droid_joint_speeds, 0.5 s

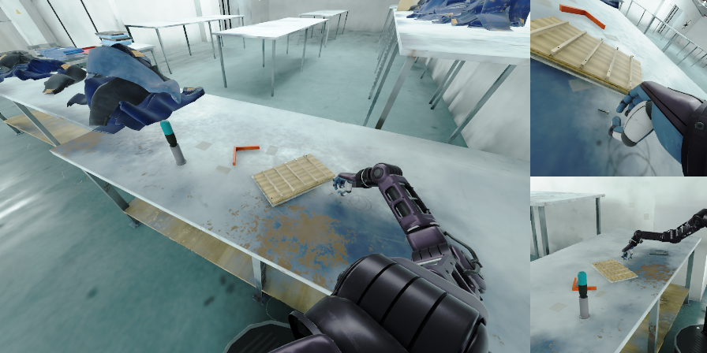R joints -22 52 40 84 73 -62 -10, 348 -546 18, 7 22 -97, 95 -32 0, 2, tips 14 29 90, 15 50 92, 5 37 62, -9 34 55, -18 33 50. Torso joints 599. Base. Head -34 44. Camera 117 -49 564, 59 -40 -70, -56 -83 0

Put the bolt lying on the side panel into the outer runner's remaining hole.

[0.03, -0.03, -0.07, 0.05, -0.09, 0.04, 0.11, 0.96, 0.000, 0.000, 0.000, 0.000, 0.000, 0.000, 0.000, 0.000, 0.000, 0.000, 0.000, 0.000, 0.000, 0.000, 0.000, 0.000, 0.000, 0.000, 0.000, 0.00, 0.00]
